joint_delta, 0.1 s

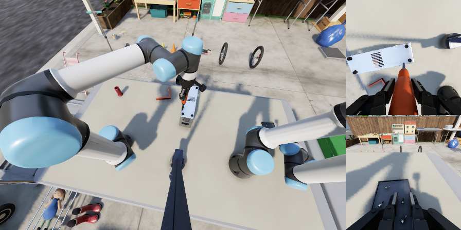R joints -103 14 156 145 31 62, 345 -701 38, 88 2 -47, 2 -100 0, 22. L joints 40 -4 97 93 90 -64, 326 17 328, 0 0 -100, -97 26 0, 42. Camera -95 12 846, 48 9 -87, 18 -98 0

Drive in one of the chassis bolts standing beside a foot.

L501500504504501501490
